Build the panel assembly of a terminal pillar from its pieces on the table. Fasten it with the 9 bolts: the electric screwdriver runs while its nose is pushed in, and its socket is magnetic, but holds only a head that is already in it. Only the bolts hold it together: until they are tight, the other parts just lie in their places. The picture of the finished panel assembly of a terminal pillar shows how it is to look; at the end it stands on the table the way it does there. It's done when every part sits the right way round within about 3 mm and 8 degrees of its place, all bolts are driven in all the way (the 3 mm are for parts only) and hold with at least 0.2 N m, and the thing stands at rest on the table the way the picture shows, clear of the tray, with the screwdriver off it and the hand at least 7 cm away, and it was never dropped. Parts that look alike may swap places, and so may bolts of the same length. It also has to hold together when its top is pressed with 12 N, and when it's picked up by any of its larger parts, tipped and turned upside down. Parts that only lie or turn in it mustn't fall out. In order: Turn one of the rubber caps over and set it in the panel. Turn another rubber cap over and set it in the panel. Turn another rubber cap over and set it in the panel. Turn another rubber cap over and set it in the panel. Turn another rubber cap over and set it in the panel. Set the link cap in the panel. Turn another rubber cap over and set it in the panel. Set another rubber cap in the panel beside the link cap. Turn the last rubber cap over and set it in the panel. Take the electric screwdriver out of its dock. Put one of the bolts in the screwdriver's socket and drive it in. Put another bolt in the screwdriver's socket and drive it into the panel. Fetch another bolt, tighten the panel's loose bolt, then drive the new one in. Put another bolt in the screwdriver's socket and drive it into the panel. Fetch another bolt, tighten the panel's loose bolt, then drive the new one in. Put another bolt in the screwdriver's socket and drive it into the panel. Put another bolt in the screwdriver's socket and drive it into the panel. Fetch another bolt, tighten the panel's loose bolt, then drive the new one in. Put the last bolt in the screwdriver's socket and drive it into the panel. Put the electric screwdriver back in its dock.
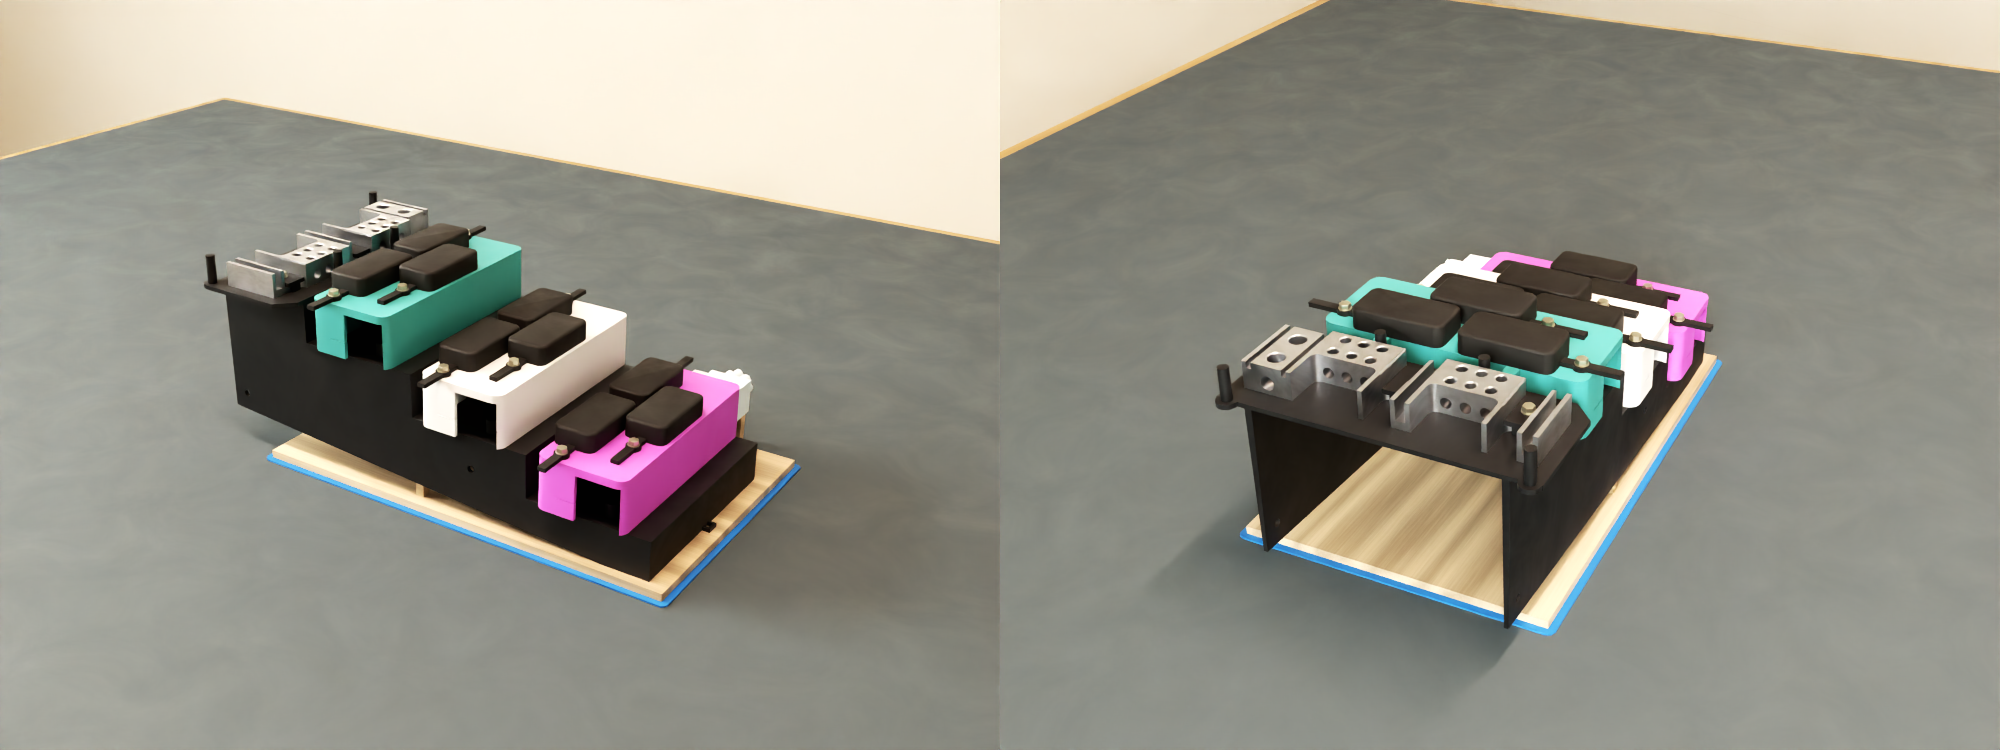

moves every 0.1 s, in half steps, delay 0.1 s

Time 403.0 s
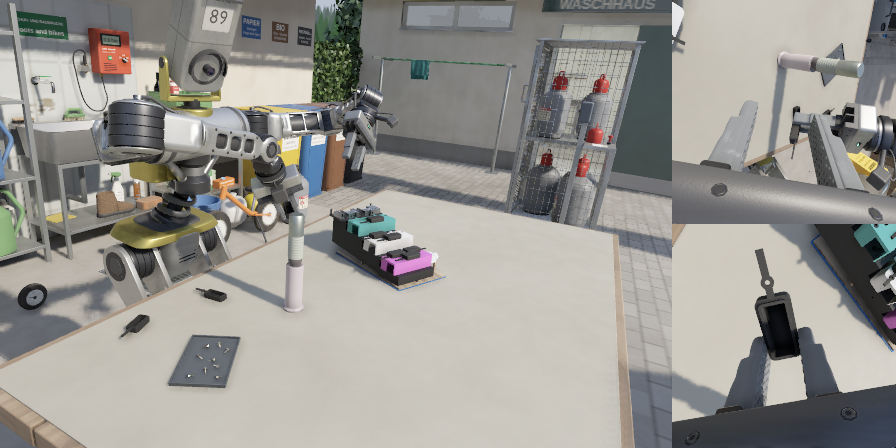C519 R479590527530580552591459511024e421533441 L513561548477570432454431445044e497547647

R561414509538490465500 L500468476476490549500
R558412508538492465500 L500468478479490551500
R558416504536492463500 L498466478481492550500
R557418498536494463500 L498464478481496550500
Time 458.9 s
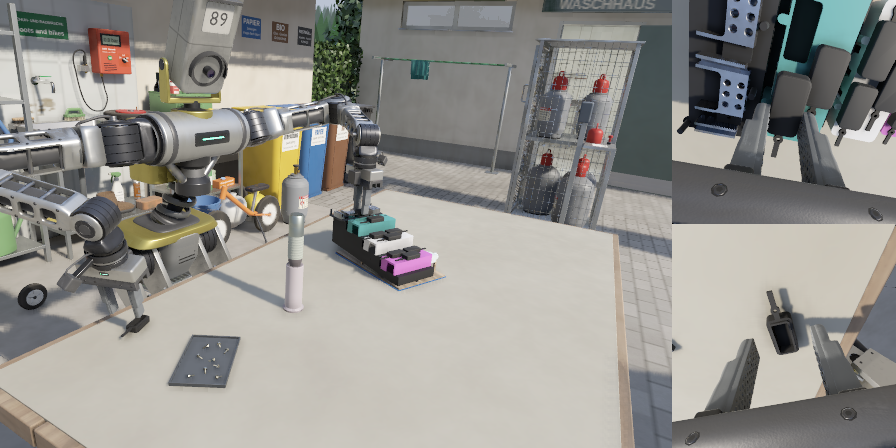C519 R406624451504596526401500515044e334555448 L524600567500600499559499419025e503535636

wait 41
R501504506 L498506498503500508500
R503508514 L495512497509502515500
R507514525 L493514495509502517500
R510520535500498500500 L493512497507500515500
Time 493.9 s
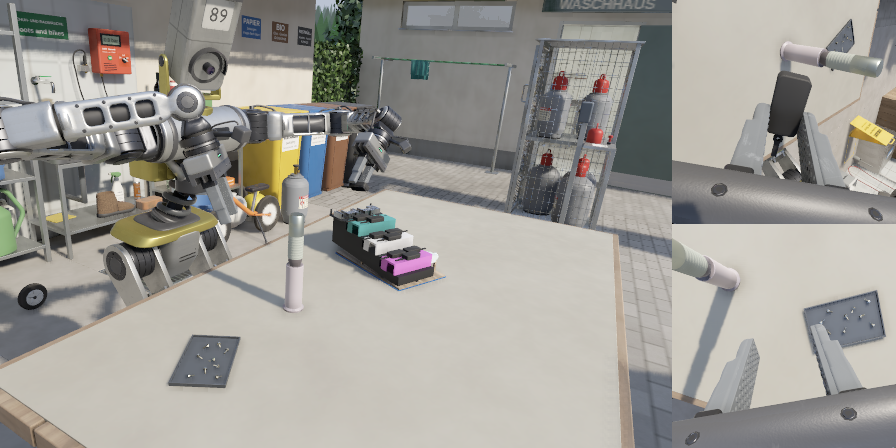C519 R455574458534594501500501400044e371537431 L518575540465573442441434453025e505546636

L523520538503540459500e497492505
L521520539503542461500
L521520539505544462500
L523522538508544466500
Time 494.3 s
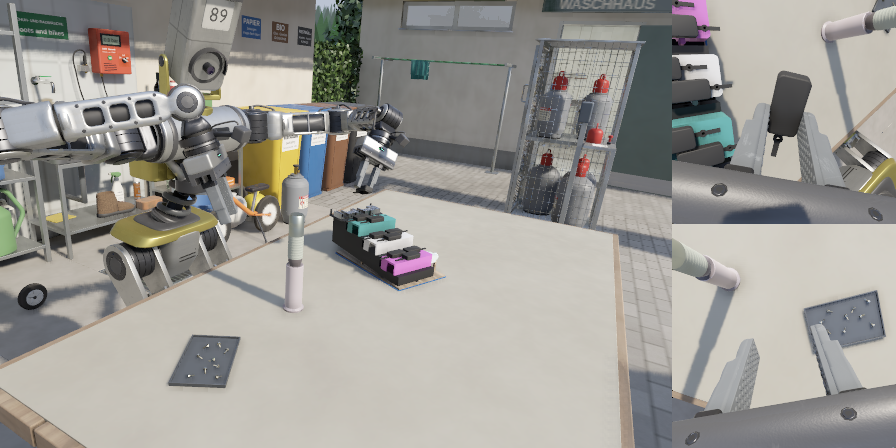C519 R455574458534594501500501400044e371537431 L523579549472584454413458476025e504545637

L523524536508546468500
L523522536508546468500
L523520536509548470500
L523520538509548472500
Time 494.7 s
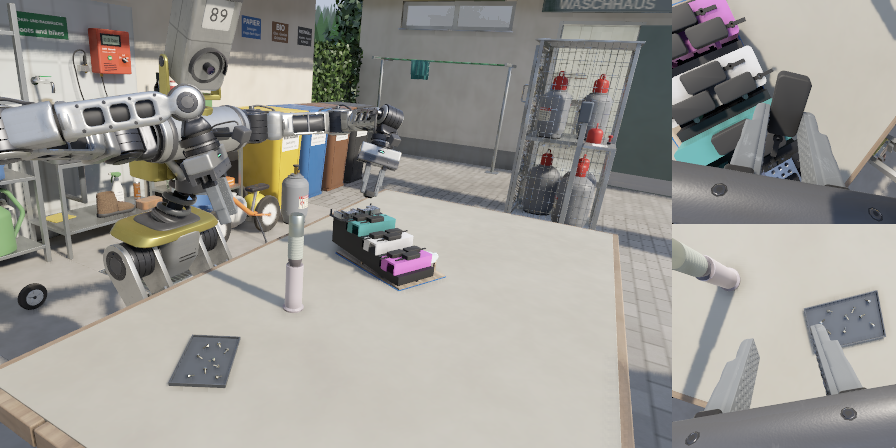C519 R455574458534594501500501400044e371537431 L528584557481593467402482507025e504545637

L523520538511550474500
L523520536514550475500
L523520534514550477500
L521520535515552481500e498494500
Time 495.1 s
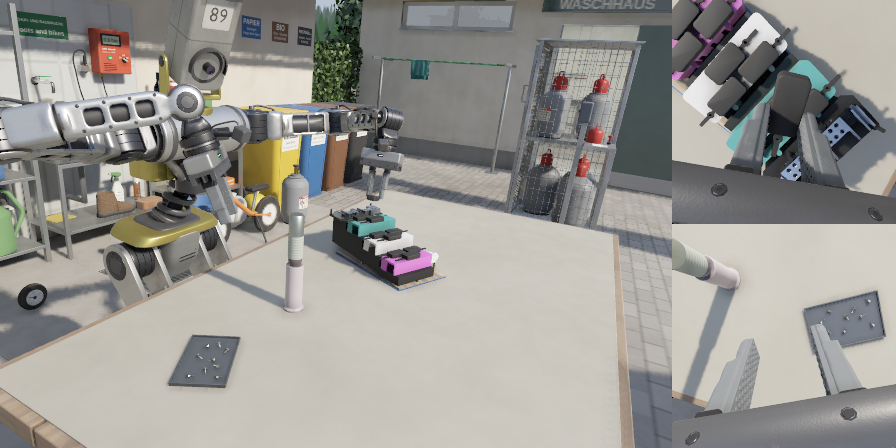C519 R455574458534594501500501400044e371537431 L533589565489598482410498543025e504546638

Re498492502 L521520537515550483500
L519522535516546485500e499502504
L514530532514540487500
L507536527511528492500
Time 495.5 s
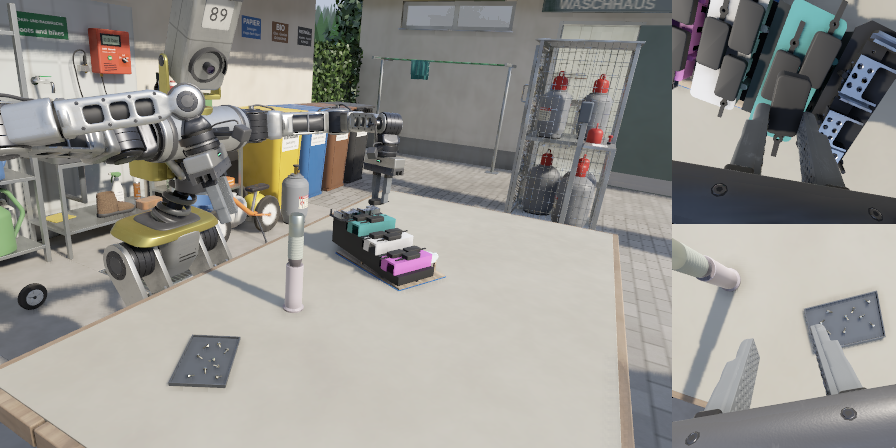C519 R455574458534594501500501400044e371535431 L537594573497600496431501573025e503545638

L502530522507518495500
L501522514504510497500
L499516508
hold
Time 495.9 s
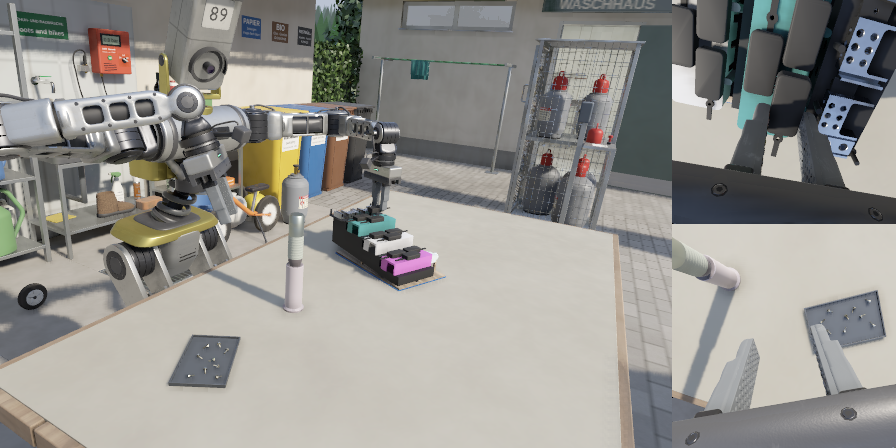C519 R455574458534594501500501400044e370536431 L538600577501600501441500581025e502547640

hold
hold
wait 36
L500502500502500500500
L505506503508500501500
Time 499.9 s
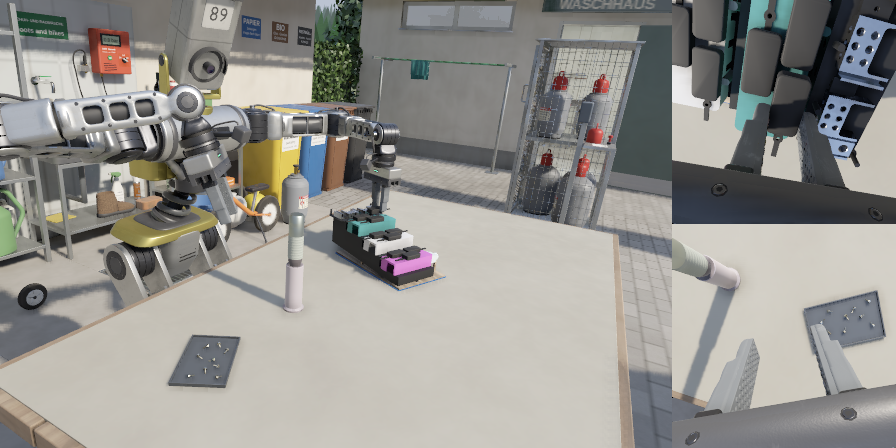C519 R455574458534594501500501400044e370535431 L538600578501600501441500581025e502547640

L507510505514500501500
L507512505517502503500
L505512507517502503500
L503510504
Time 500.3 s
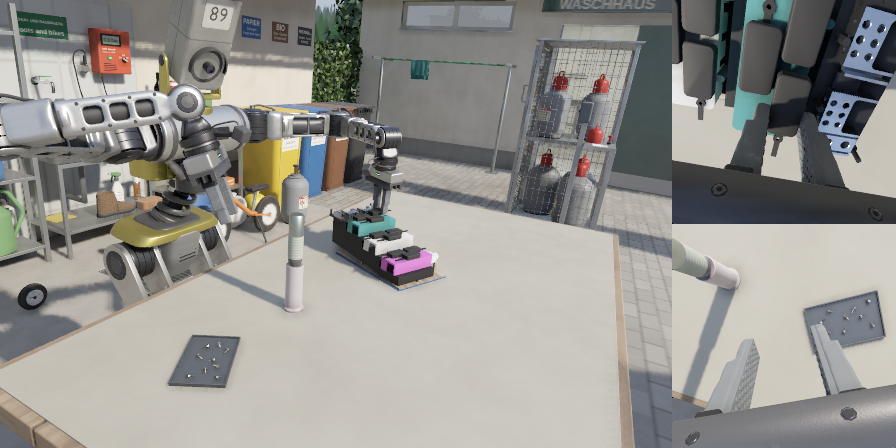C519 R455574458534594501500501400044e370535431 L539602579499600510441492581025e504547636

L500508500
L496504499
L493502497
L493500497
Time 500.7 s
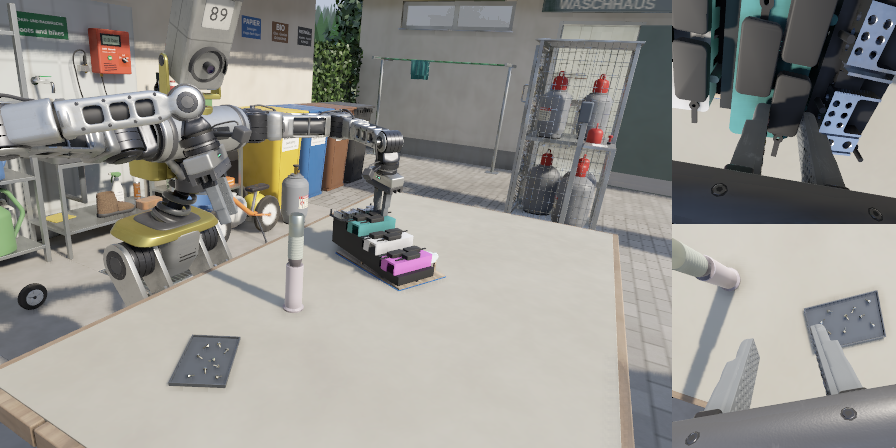C519 R455574458534594501500501400044e370535431 L539604579499599514442488580025e505548635

L493502495
L493502495498500502500
L493504493497500505500
L493504493495500507500
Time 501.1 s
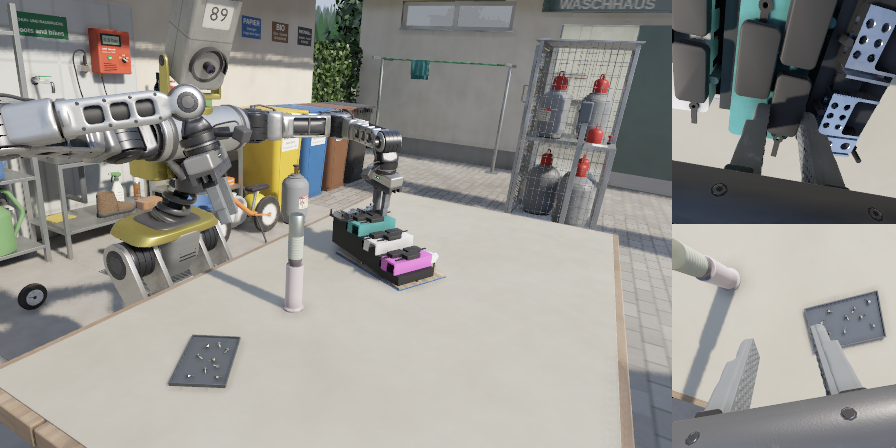C519 R455574458534594501500501400044e371535431 L539604579500599514441488580025e505548635

L495504493495500507500
L497504494495500507500
L499504494495500507500
L501504492
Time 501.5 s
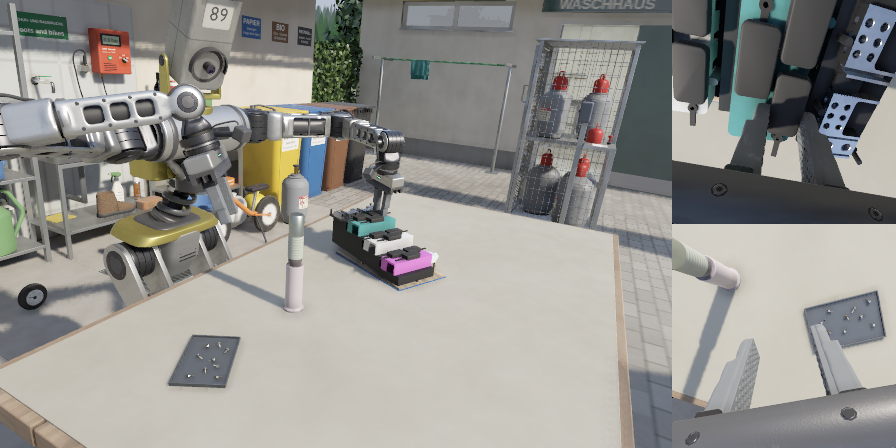C519 R455574458534594501500501400044e370536431 L539604579496599512442488580025e505548635

L504504491496500501500
L506504491494500499500
L506506491493498497500
L505506493491498494500
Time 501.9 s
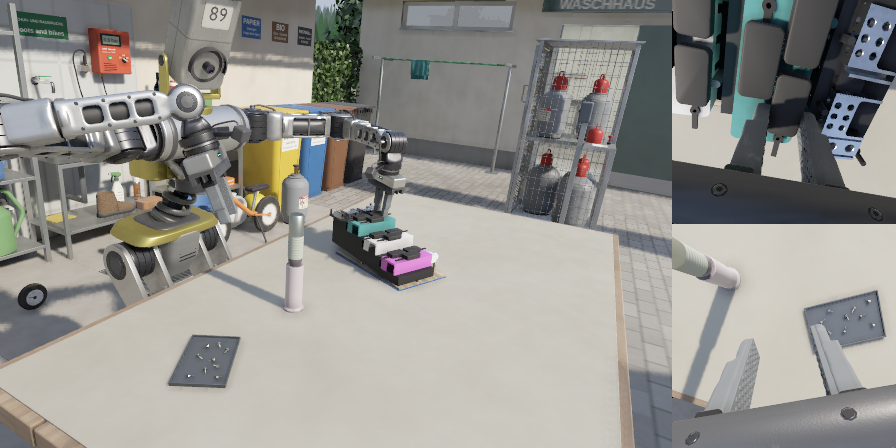C519 R455574458534594501500501400044e370535431 L539604578494599510442488581025e505548635

L505506493489498494500
L505506493491500496500
L505506493495502495500
L503506495493502495500
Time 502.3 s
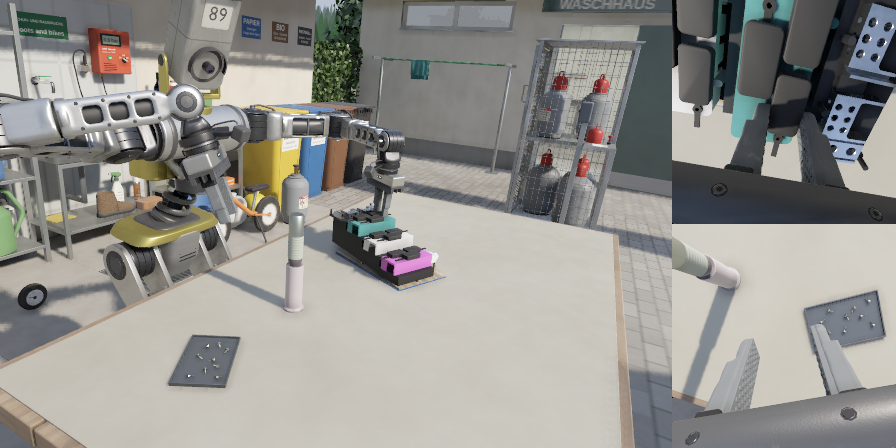C519 R455574458534594501500501400044e370535431 L539604579496600505442493581025e504548637

L504506497493500495500
L502506500493500495500
L500506500
L500506500498500498500
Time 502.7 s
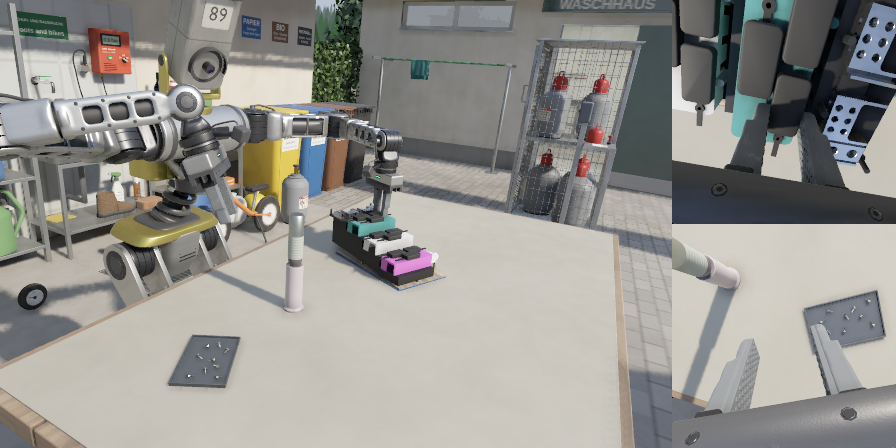C519 R455574458534594501500501400044e370536431 L539604579499600501442498581025e502549640

hold
hold
hold
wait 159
L500506500500500500515
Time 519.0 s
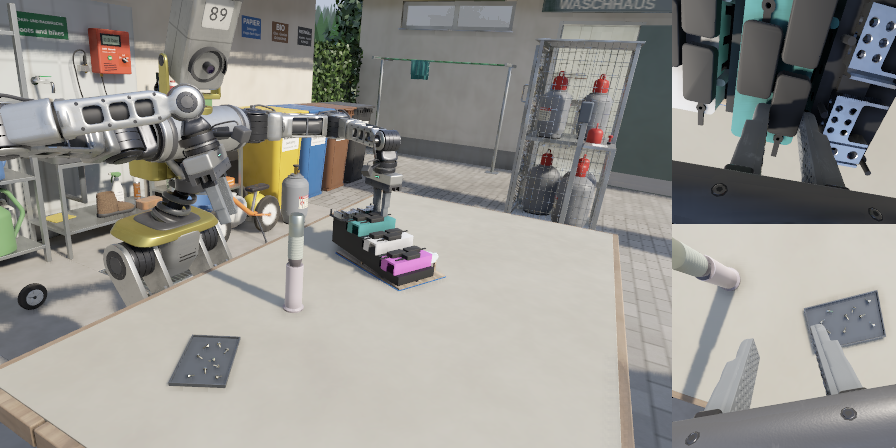C519 R455574458534594501500501400044e370535431 L539605579500600500442500581025e502549640

L500506500500500500507
hold
R497500494 L500496500
R494500489 L500490500
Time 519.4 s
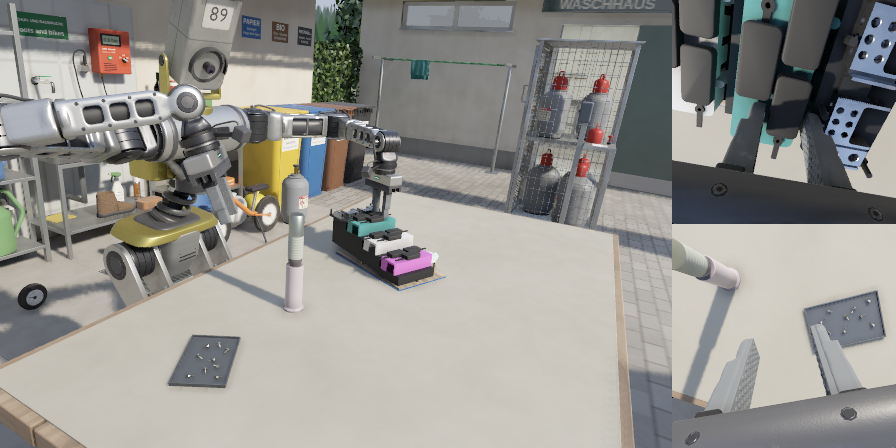C519 R455574458534594501500501400044e370536431 L539605579500600500442500581032e502549640

R488500478500500502500 L500486500
R480500469 L500484500
R475500464 L500484498
R475500462 L497482496500498500505
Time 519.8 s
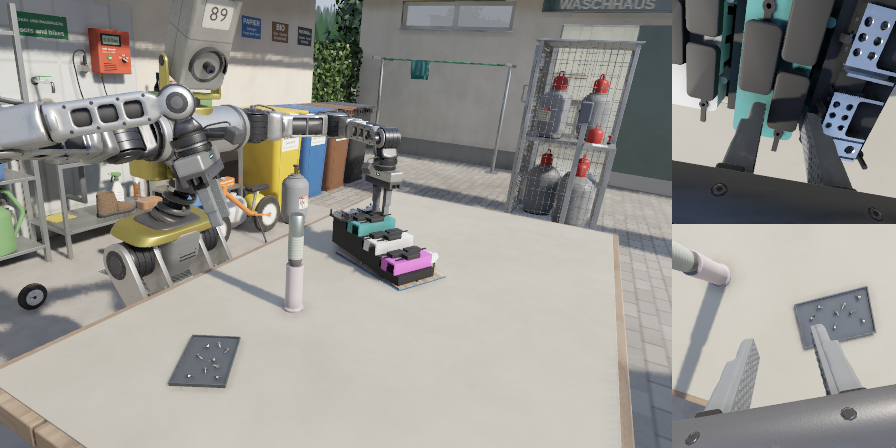C519 R452574452534594501500501400044e367537431 L539602579500600500442500581032e502548641

R480502467 L494478489500492500500
R485502476 L486472478500486500500
R491500485498502502500 L477466464498478498500
L468460447497468496505
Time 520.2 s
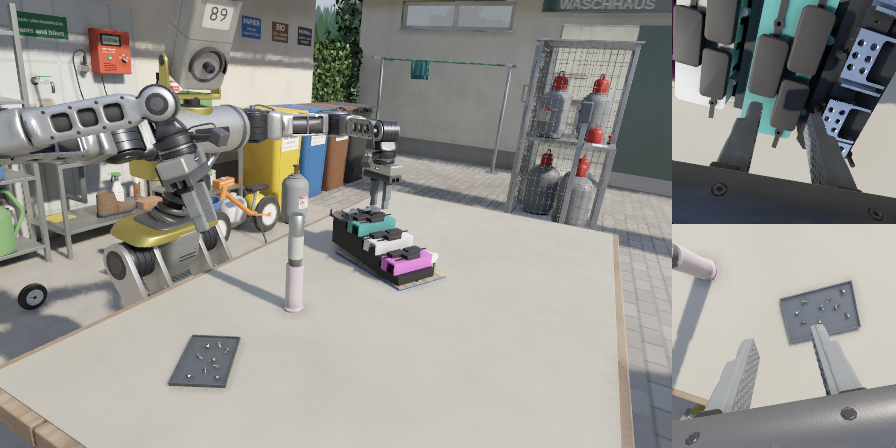C519 R448574446533594501500501400044e361541433 L537597575501600500435500576037e503547639

R500500500500500500500 L460458436498458498500
L454460427498454498505e522478455
L452464425497452496500
L452468425495450497504
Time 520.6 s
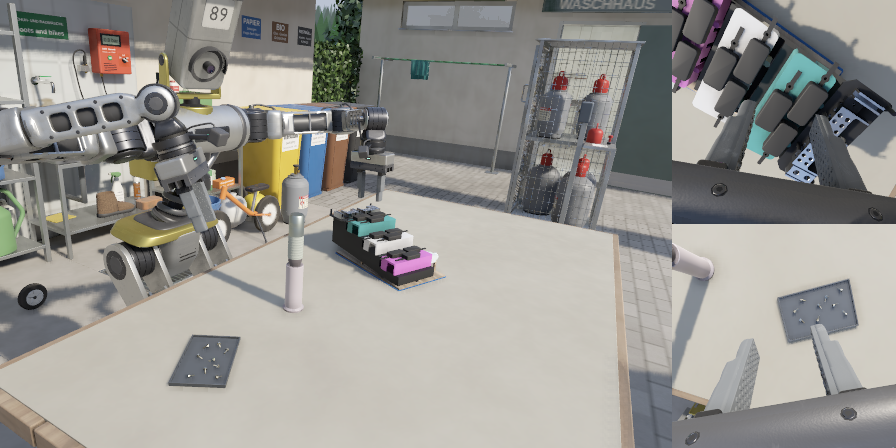C519 R448574446533594501500501400044e361540433 L528588560504600499415504552047e507544632

L451472423496450499500
L451470422496450499505
L451472422494448499500
L449476420494448499505e509472427
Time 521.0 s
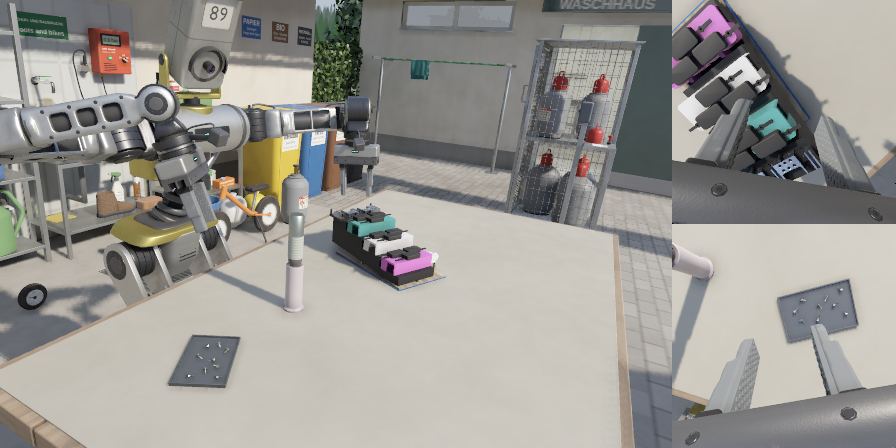C519 R448574446533594501500501400044e361540433 L517581543506600497402507517056e511539618

L449478420494448499500
L449478420493448497505
L449482420491448498500
L449490422492448499505
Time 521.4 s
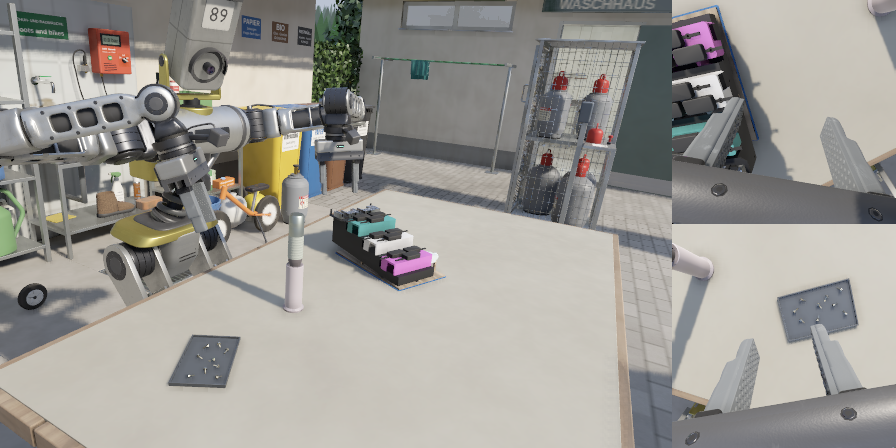C519 R448574446533594501500501400044e361541433 L506576525510599495403508477066e513533600

L449490422492448499500
L449486420492448499505
L448488418490448500500
L448494418490448500503
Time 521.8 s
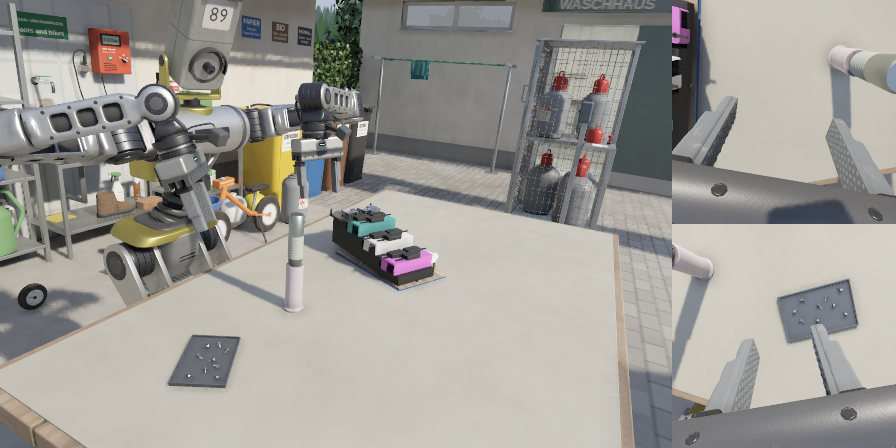C519 R448574446533594501500501400044e361541433 L494573508512599494420506441076e509529582

L453496423492452499500
L457498433492458499500
L466502449494468501500
L477502466494480501500
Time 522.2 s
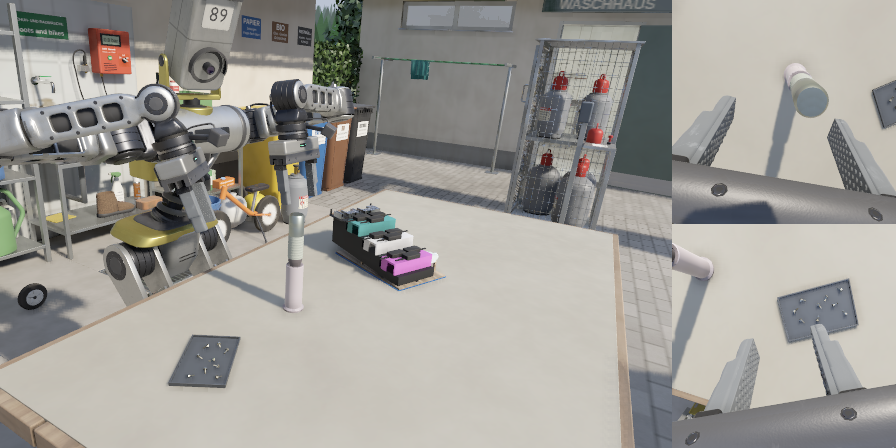C519 R447574446533594501500501400044e361541433 L484573492515599492445502417079e502526564

L488502480496488501500
L497500492498496500504
hold
L500500502500500500497
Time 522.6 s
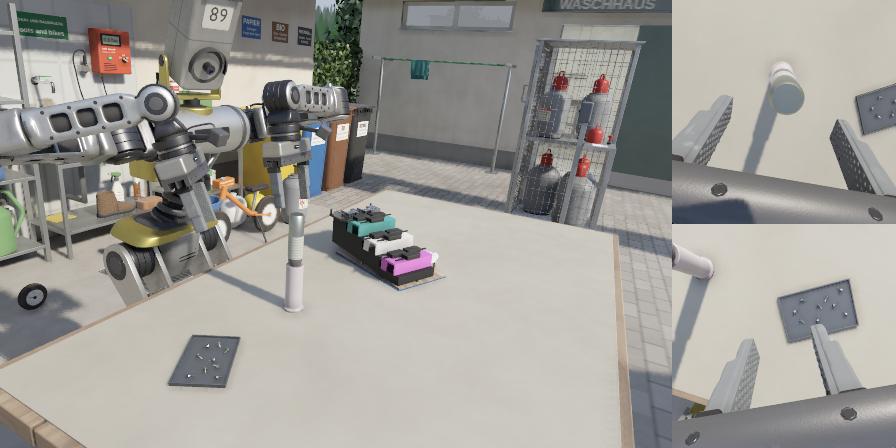C519 R448574446533594501500501400044e361541433 L482573488515598492451500413083e499526560

hold
L500500500
hold
hold
hold
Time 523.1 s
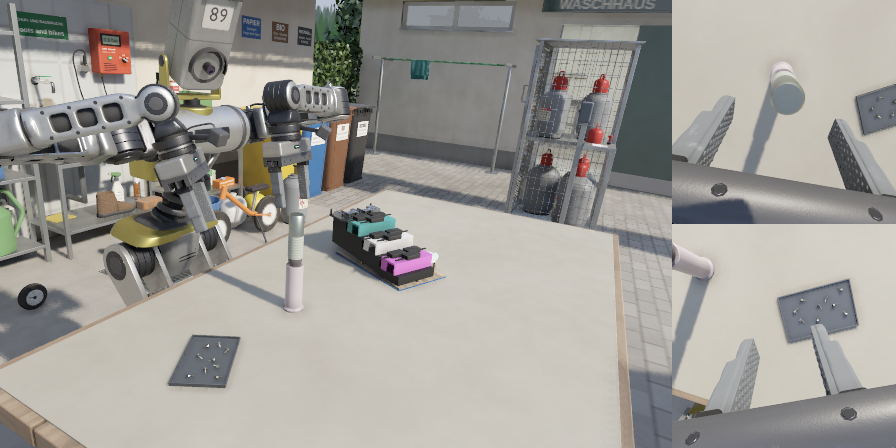C519 R448574446533594501500501400044e361541433 L482573488515598492451500413080e499526560

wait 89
L500500500500500500491
L505508495
L510518490500500498487
L516534487
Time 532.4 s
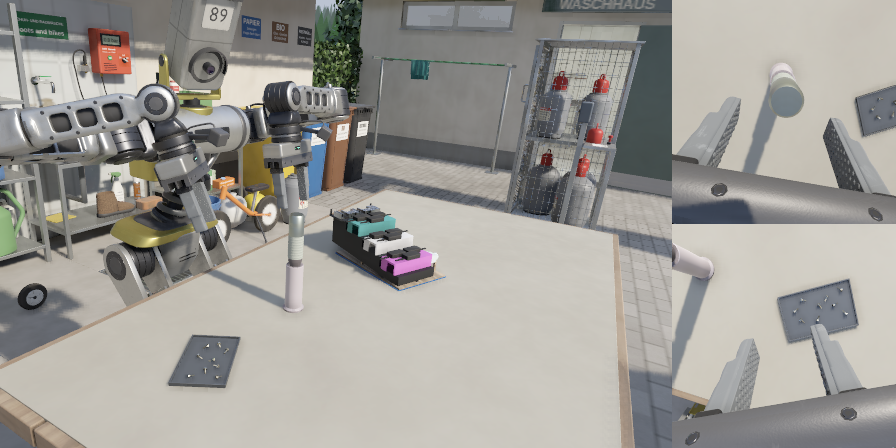C519 R447574446533594501500501400044e361541433 L483574487515598492451500413059e499527560

L518550487500498500494
L513564492
L506574497500500500496
L502570500
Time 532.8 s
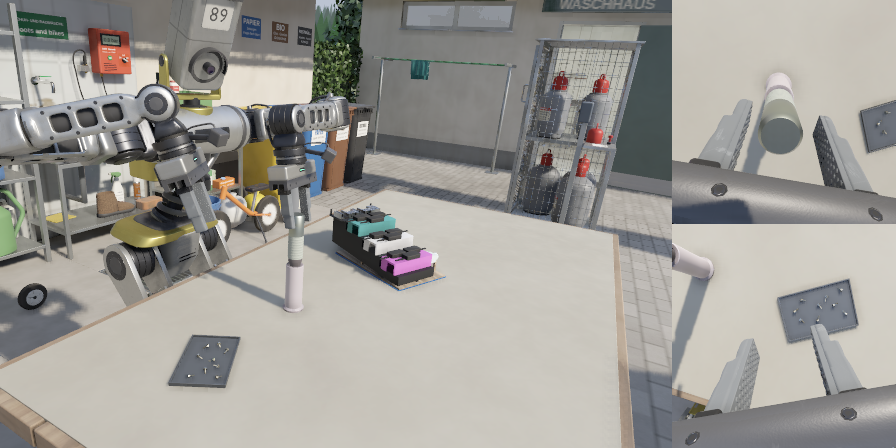C519 R448574446533594501500501400044e361541433 L486586485516598492452501412049e499532558

L500560502
L500542502
L500526500500500500497
L500514498500500500507
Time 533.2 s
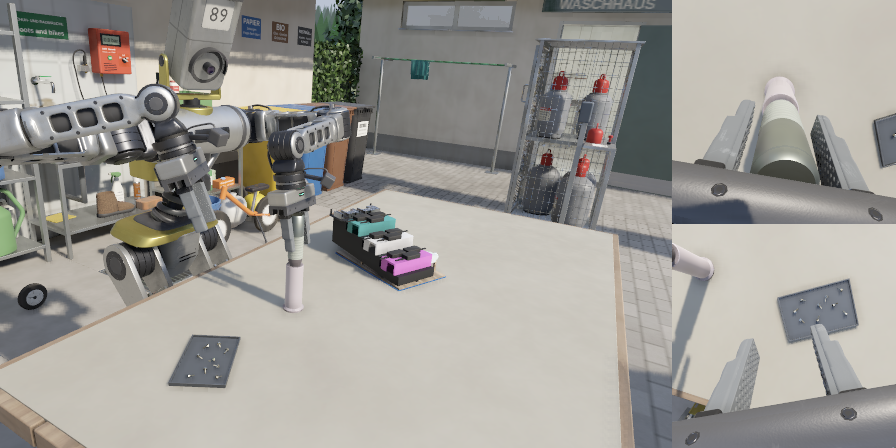C519 R448574446533594501500501400044e361541433 L486598485516598492452501412046e501538558

L500510498
L500506500
hold
L500504500500500500460
L502504500500500500460
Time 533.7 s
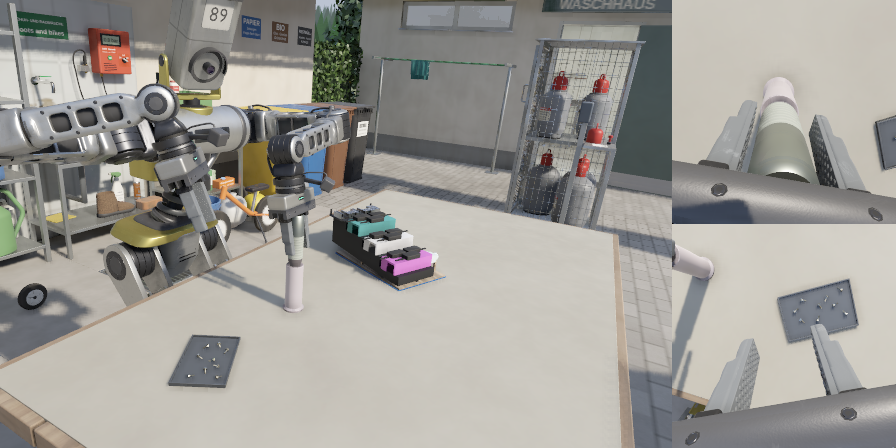C519 R447574446533594501500501400044e361541433 L486599485516598492452501412046e500540557

L502504500500500500460
L500504498500500500490
L500504498500500500490
L500504498498500500490
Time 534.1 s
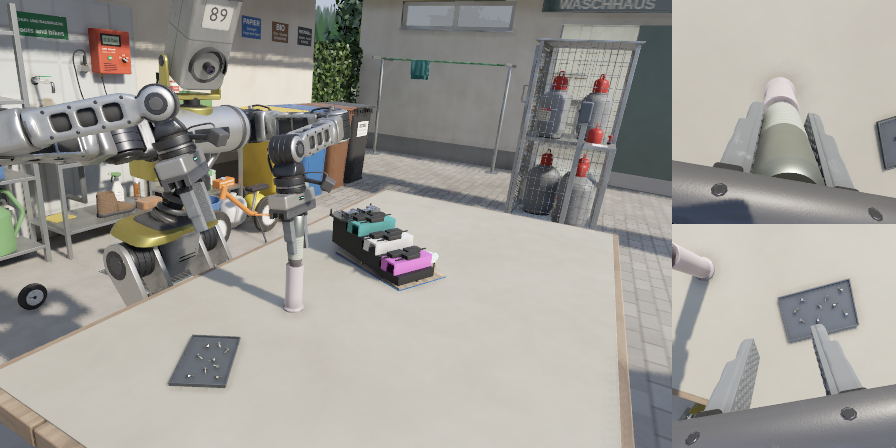C519 R447574446533594501500501400044e361541433 L486599485516598492452501412034e501540557

hold
hold
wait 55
R500502498500500500503 L500500498
R500510498498496502500 L500480498
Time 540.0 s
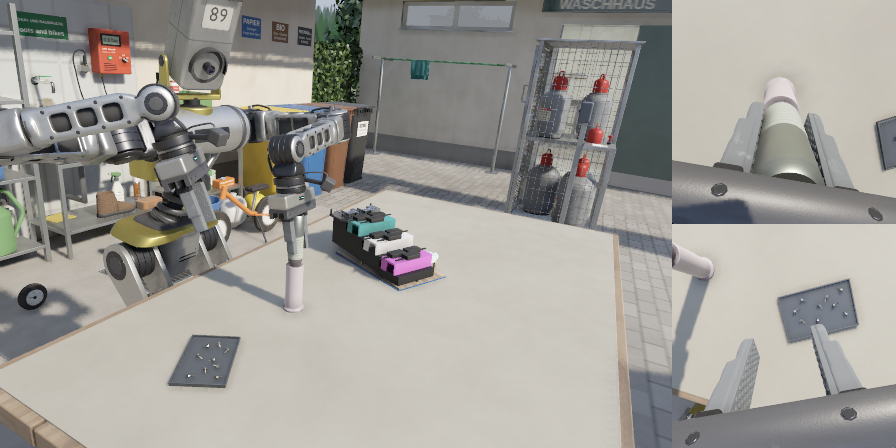C519 R447574446533594501500501400044e361541433 L486599485516598492452501412034e501540558

R499524496497490507490 L499456496
R497542494494484511500 L498440500
R496562491490478514488 L496436503
R494578489491470518500 L498438502
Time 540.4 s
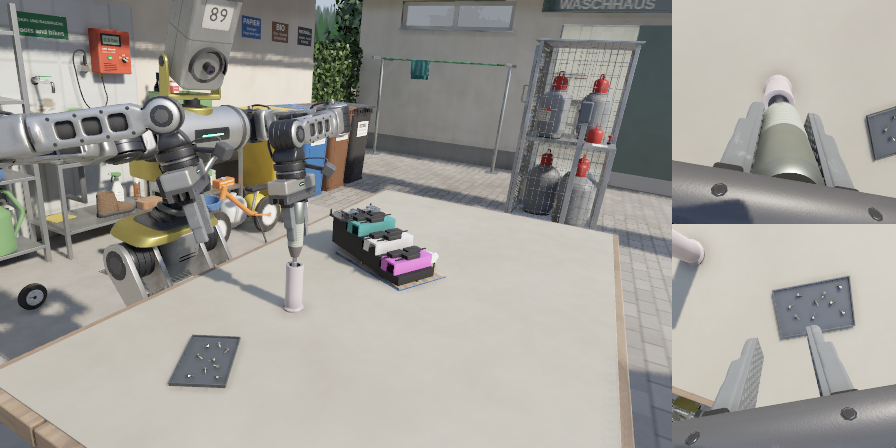C519 R447581445527596500509498400030e362541432 L486590485516598491452500412034e500536558

R492588489492464522492e523500494 L500440500
R491594485492462522500 L498440498
R490594481492462522493 L496442499
R491594485494464523500 L496456499
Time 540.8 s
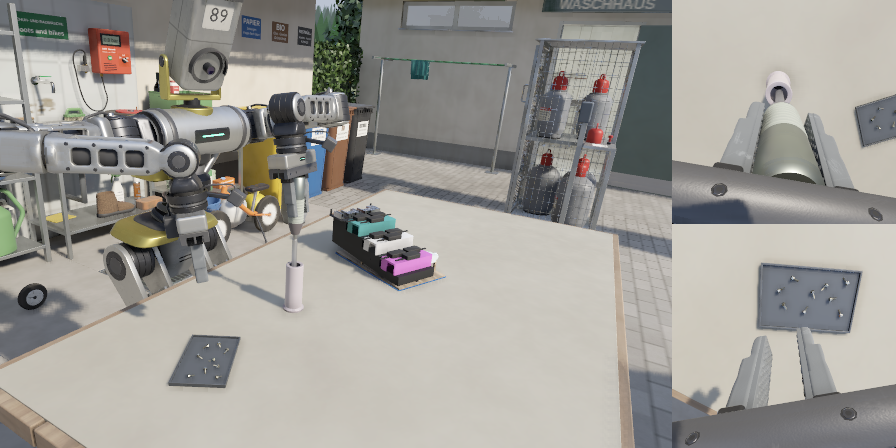C519 R446601442511599499537495407015e367542431 L485577485516598491452500412034e499529558

R496588491496466521497 L500470500
R499574492497472517500 L509472506498502502500
R499558494498480511500 L519466515496506503500
R500538498499488506500 L534460528493512505500
